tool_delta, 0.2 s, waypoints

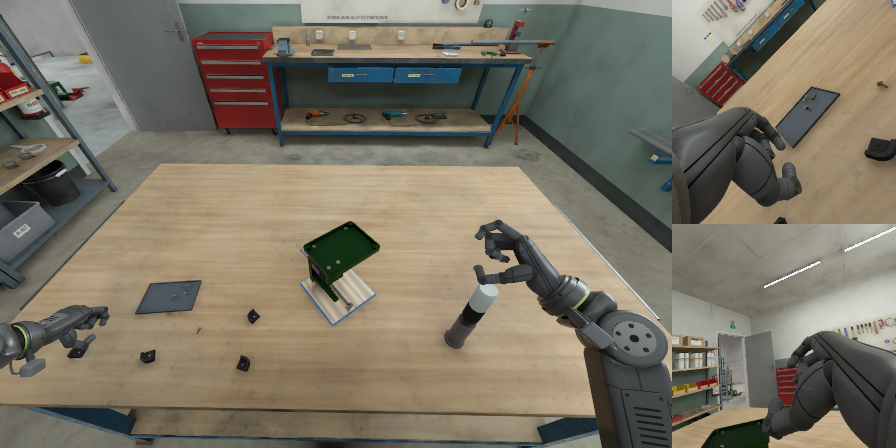R 225 332 280, -90 28 35, 9 -65 76, 25, tips 13 13 91, 13 66 91, 5 37 62, -9 33 56, -18 33 50. L -535 588 262, 6 99 12, -17 13 -98, 9, tips 14 -24 90, 15 -55 92, 6 -36 62, -8 -34 55, -17 -33 50. Base. Camera 670, 0 69 72, 100 0 0

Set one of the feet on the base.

R515508512493497478501t500500500i500500500m500500500r500500500l499500500 L441515524491495485501t501500500i500501500m499500500r500500500l500500500 B500500500
